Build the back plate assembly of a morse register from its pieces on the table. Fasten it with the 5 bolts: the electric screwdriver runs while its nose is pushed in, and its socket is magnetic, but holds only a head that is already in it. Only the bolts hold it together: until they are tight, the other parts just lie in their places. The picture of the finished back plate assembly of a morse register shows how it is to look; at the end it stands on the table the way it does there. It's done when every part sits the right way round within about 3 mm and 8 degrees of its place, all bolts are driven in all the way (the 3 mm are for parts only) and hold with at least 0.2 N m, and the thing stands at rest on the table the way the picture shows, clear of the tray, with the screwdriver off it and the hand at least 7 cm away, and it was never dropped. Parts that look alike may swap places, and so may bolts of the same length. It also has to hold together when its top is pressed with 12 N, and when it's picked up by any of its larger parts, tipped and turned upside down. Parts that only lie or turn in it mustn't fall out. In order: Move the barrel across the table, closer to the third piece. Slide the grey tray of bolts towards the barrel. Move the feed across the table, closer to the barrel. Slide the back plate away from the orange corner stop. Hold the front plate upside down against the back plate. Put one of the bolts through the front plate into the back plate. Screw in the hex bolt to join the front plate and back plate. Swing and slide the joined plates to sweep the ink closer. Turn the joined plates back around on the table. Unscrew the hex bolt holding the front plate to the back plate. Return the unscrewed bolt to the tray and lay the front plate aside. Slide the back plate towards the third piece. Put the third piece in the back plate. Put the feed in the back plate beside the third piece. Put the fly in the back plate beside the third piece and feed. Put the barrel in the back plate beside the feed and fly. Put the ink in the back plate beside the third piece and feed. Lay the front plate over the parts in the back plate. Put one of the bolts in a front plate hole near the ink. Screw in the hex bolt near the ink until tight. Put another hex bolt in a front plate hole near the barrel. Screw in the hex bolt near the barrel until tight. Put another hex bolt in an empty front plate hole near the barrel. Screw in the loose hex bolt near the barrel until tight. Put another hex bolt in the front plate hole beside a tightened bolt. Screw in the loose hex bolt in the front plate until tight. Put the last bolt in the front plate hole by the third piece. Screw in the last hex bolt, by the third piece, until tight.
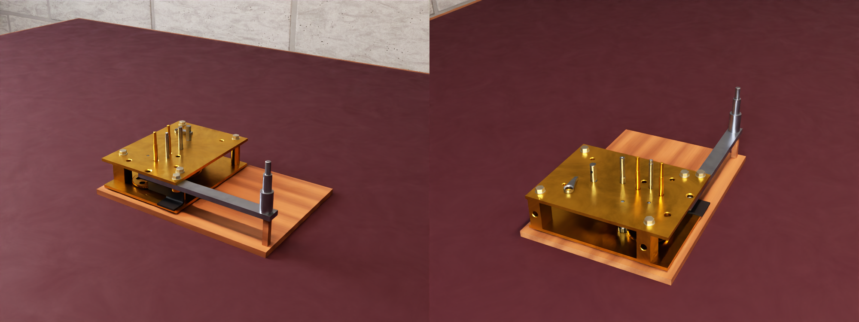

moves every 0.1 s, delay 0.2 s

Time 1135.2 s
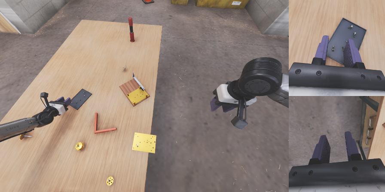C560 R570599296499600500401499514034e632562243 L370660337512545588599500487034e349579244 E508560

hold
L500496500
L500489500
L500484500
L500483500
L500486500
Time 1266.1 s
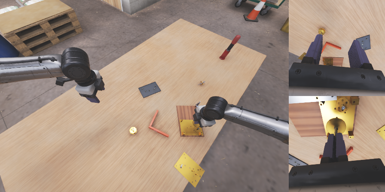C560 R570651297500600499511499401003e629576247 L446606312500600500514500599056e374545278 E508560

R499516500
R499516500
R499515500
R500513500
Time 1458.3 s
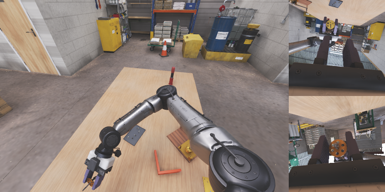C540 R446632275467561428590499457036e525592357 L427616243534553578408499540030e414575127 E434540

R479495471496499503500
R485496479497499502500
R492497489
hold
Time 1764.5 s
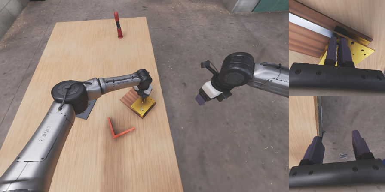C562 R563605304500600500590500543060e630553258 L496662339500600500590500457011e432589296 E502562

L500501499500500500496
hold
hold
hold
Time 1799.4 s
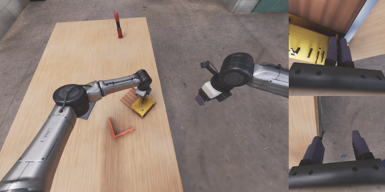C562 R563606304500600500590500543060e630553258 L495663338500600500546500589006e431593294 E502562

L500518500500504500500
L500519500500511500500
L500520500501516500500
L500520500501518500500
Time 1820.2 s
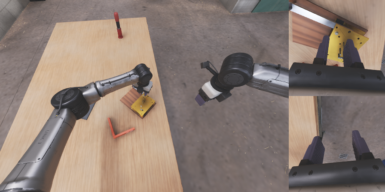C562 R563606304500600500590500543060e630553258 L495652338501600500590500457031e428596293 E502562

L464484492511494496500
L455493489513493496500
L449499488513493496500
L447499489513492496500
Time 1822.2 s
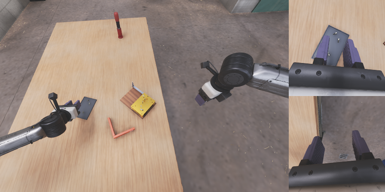C562 R563606304500600500590500543060e630553258 L398643314494556583600501507031e348581225 E502562

L490533497
L493526498
L496516499
L498507500
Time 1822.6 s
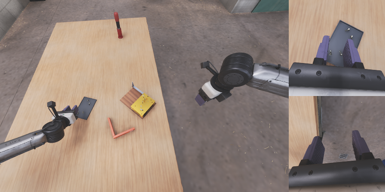C562 R563606304500600500590500543060e630553258 L391655312493553585600500508031e349585224 E502562

hold
hold
hold
hold
hold
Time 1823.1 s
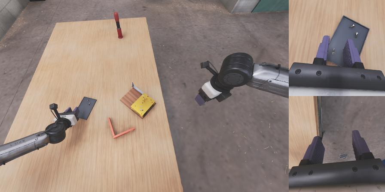C562 R563606304500600500590500543060e630553258 L390660312493553584600500509031e349587224 E502562

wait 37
L499502500500500500482
L499508500e501502505
L499514500501499500500
L499514501
L500513500
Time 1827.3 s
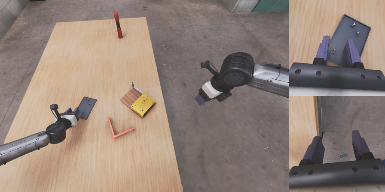C562 R563606304500600500590500543060e630552258 L390661312492553585600500509031e349586225 E502562

L500511500
L500509500
hold
hold
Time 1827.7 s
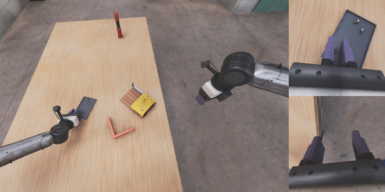C562 R563605304500600500590500543060e630553258 L389666312492552585600500509013e351590227 E502562

L500500499
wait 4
L500502500
L500503500
L500504500
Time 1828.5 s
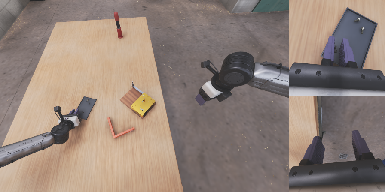C562 R563605304500600500590500543060e630553258 L390667312492552585600500509013e351590227 E502562

L500503500
L500503500
L501504500
L501500499
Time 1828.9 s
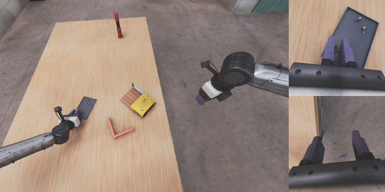C562 R563605304500600500590500543060e630553258 L389668312492552585600500509013e351591227 E502562

hold
hold
hold
hold
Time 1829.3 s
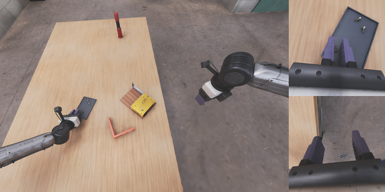C562 R563605304500600500590500543060e630553258 L389668312492552585600500509013e351591227 E502562

hold
hold
hold
L500500500500500500486
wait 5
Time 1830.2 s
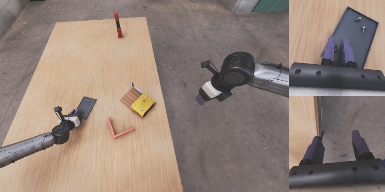C562 R563605304500600500590500543060e630553258 L389668312492552585600500509011e351591227 E502562

hold
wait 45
L501493500499499500500
L502483500
L503470501498497500500
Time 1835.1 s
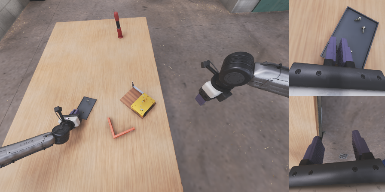C562 R563605304500600500590500543060e630553258 L390668312492552585600500510008e351591227 E502562

L505460501498496500500
L507457500497495499500
L510459499496493498500
L515467498494488497500
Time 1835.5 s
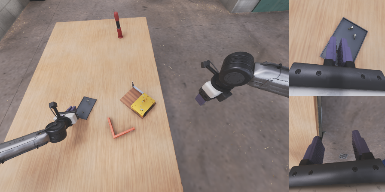C562 R563605304500600500590500543060e630553258 L391654312488555583599500514008e349585226 E502562

L521479498492484497500
L527490496490480496500
L531498495488477494500
L533502494488475493500
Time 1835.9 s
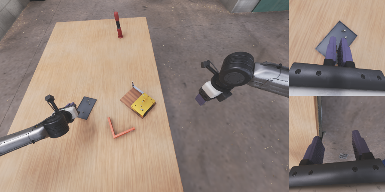C562 R563605304500600500590500543060e630553258 L398642311476564573594498533008e349583228 E502562

L534503494488474493500
L535503494489475492500e530524542
L535503495490475491500
L535502495491474489500
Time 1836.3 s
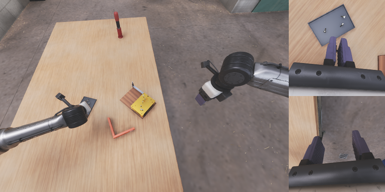C562 R563605304500600500590500543060e630553258 L412642308461578549576498564008e358594244 E502562

L535501495492474488500e529516528
L536501495493475488500e525504528
L536501495493475488500e522494528
L535502495495475487500e518490525
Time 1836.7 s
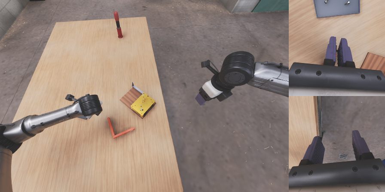C562 R563605304500600500590500543060e630553258 L427643305461589524547497588008e370602258 E502562

L536502496497476486500e515488521
L537502495498475486500e514493517
L537501496499475486500
L537501497500475485500
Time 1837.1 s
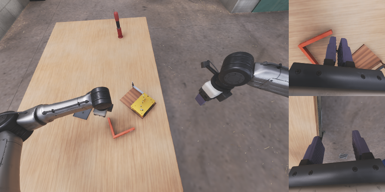C562 R563605304500600500590500543060e630553258 L443644303474596506512497599008e379599269 E502562

L538501496502475485500
L537500497503475486500
L536500498505476487500
L536499499506476487500
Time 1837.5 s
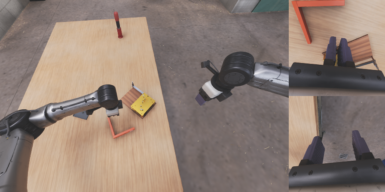C562 R563605304500600500590500543060e630553258 L459644302494600501474498596008e385603273 E502562

L536499499507475488500
L537500500508475488500
L536501500508477489500
L532508500506483492500
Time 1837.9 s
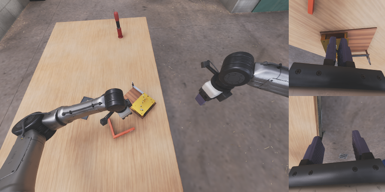C562 R563605304500600500590500543060e630553258 L475644301510599511440497580008e392610273 E502562

L527517500503489495500e519515500
L519519499501495497500
L512515499
L506509499
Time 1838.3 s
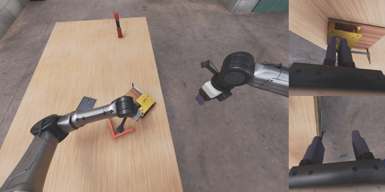C562 R563605304500600500590500543060e630553258 L488649302517596521424499565008e401618273 E502562

hold
hold
hold
hold
hold
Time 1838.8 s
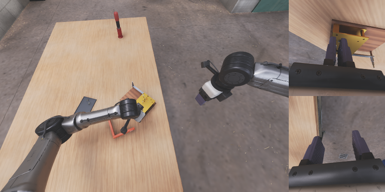C562 R563605304500600500590500543060e630553258 L491652301518596521424500565008e404620272 E502562

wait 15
L500502501
L502509503
L503515504
L503516504
L503514503500500501500
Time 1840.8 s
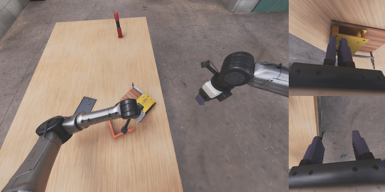C562 R563605304500600500590500543060e630553258 L491654302518596521424500564008e404621272 E502562

L502512502
L501510501
hold
hold
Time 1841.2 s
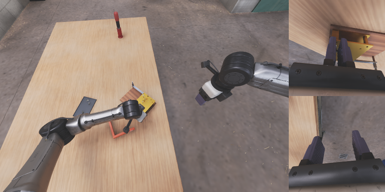C562 R563605304500600500590500543060e630553258 L492660303517596521424499564008e406623271 E502562

hold
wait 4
R500501500 L500502500
R500504500 L500504500
R500504500 L500504499
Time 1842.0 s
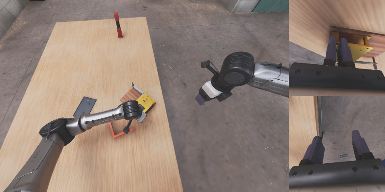C562 R563605304500600500590500543060e630553258 L492661303517596521424499564008e406623271 E502562

R500502500
hold
hold
hold
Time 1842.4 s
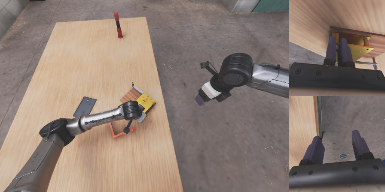C562 R563606304500600500590500543060e630553258 L492661303517596522424499564008e406624271 E502562

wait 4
R500498499 L500501500
R500496499 L500499500
R500497500
hold
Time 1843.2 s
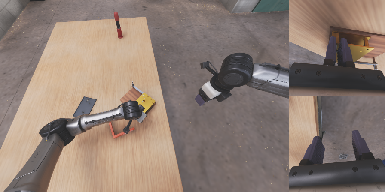C562 R563606304500600500590500543060e630553258 L492661303517596521424499564008e406624271 E502562

hold
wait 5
L499500499
L499499499
hold
